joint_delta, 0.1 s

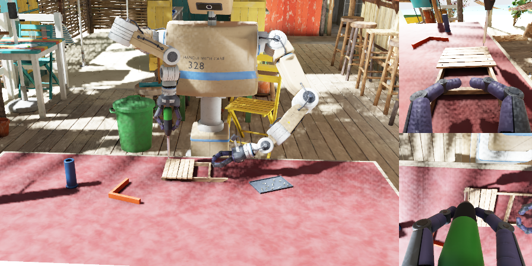R joints 110 15 -117 133 -64 1 113, 261 -172 178, 0 -4 -100, 0 100 -4, 28, tips 0 -23 146, 0 22 146. L joints 37 30 -76 76 -28 26 115, 333 14 53, 1 -94 -34, -100 -1 0, 12, tips 0 15 130, 0 -14 131. Torso joints 539. Base. Camera 1936 49 828, -93 -5 -37, -5 100 0

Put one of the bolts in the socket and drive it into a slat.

R496499498499500496500485t500527488i500459475 Lt500500501i500500500 B500500500
